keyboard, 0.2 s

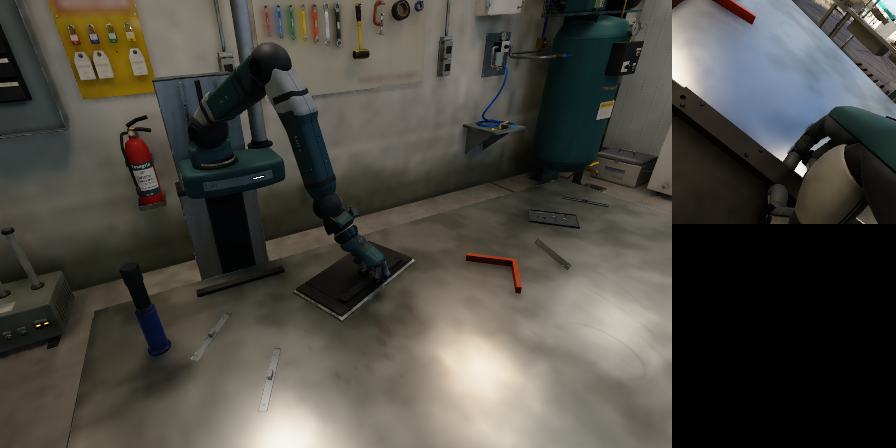R 69 588 781, 8 99 6, 73 -2 -68, 8, tips 18 31 106, 18 63 107, 6 45 62. Base. Camera 600, -2 47 88, 100 5 0

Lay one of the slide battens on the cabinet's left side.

> r1 s1 q1 x8
